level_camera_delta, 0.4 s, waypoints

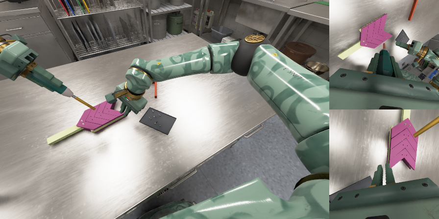R -165 417 312, -46 89 0, -75 -39 54, 9. L -359 275 316, 53 85 -2, 85 -53 -2, 30. Base. Head -18 52. Camera 498, 0 79 62, 100 0 0

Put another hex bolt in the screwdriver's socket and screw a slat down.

R540509514523429468501 L500500500500500500470 B500500500 E501500
